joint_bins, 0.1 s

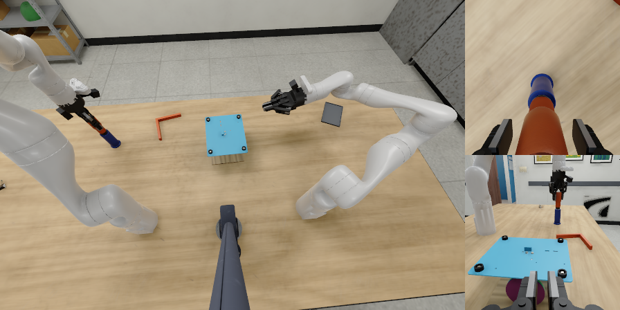R joints -61 90 -81 101 8 57 94, 449 -205 197, -14 97 -17, 99 14 0, 10. L joints -21 25 11 102 -7 54 77, 443 528 174, 2 -2 -100, -67 -74 0, 58. Camera -96 -5 807, 47 -4 -88, -8 -100 0

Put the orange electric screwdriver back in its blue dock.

128 128 128 128 128 128 128 30 129 125 128 126 129 133 127 173
